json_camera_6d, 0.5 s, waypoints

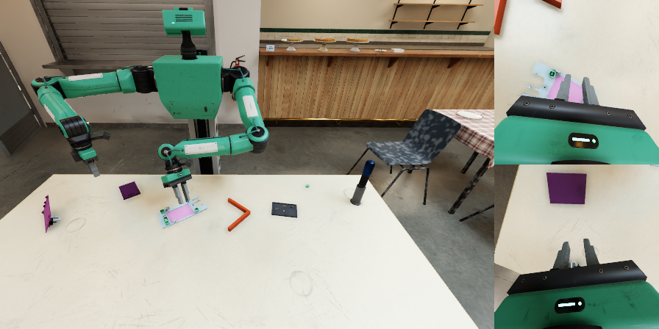R -646 32 952, -1 82 57, 74 39 -55, 28. L -263 147 937, 27 96 12, -59 26 -76, 24. Base. Camera 1510, 1 -83 -56
{"right": {"position": [-0.646, 0.032, 0.952], "rotation": [0.672, -0.413, 0.615, 0.741, 0.387, -0.549], "gripper": 0.028}, "left": {"position": [-0.263, 0.147, 0.937], "rotation": [0.761, -0.138, -0.634, -0.589, 0.262, -0.764], "gripper": 0.024}, "base": [0.000, 0.000, 0.000]}

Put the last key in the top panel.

{"right": {"position": [-0.647, 0.032, 0.952], "rotation": [0.672, -0.412, 0.616, 0.741, 0.387, -0.549], "gripper": 0.028}, "left": {"position": [-0.149, 0.130, 0.977], "rotation": [0.952, -0.282, -0.119, -0.078, 0.152, -0.985], "gripper": 0.027}, "base": [0.000, 0.000, 0.000]}
